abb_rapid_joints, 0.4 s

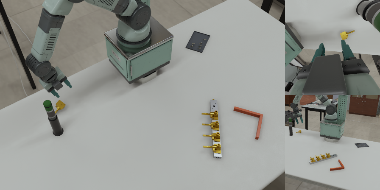R joints 82 40 -3 110 -2 47 -86, 28 -423 164, -8 28 -96, 3 -96 -29, 56. Camera 962 -648 1276, -50 35 -79, 57 82 0
MoveAbsJ [81.8,39.7,-3.1,109.9,-1.6,47.4,-85.8], vmax, fine, tool0;
g_MoveTo 56.4;

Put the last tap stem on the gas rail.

MoveAbsJ [90.4,53.7,1.1,96.6,-2.9,49.6,-100.5], vmax, fine, tool0;
